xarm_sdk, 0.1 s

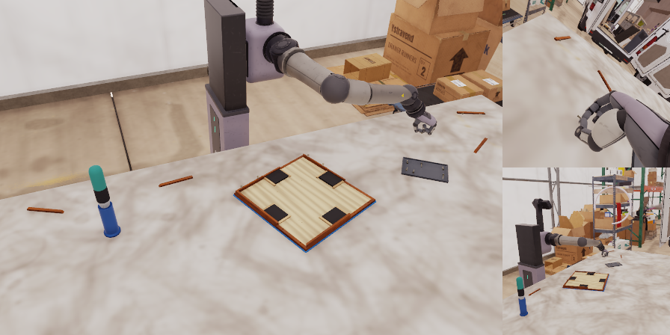R 502 -446 25, 6 15 -99, 88 -47 -2, 0, tips 15 34 91, 16 45 91, 6 37 57, -9 35 50. Base. Camera -546 -1505 914, 27 74 -61, 94 -34 0
arm.set_servo_cartesian([502.0, -446.1, 24.9, -178.8, -9.2, 61.9])
arm.set_gripper_position(0)
arm.move_thumb(15.3, 33.8, 90.5)
arm.move_index(15.9, 44.6, 90.8)
arm.move_middle(5.8, 37.3, 56.5)
arm.move_ring(-8.7, 35.2, 50.4)
base.move(0.0, 0.0, 0.0)

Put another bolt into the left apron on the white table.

arm.set_servo_cartesian([527.6, -409.5, 26.0, -179.4, -8.3, 66.5])
arm.move_thumb(15.2, 36.0, 89.5)
arm.move_index(16.8, 41.5, 89.6)
arm.move_middle(5.8, 37.4, 56.7)
arm.move_ring(-8.7, 35.2, 50.5)
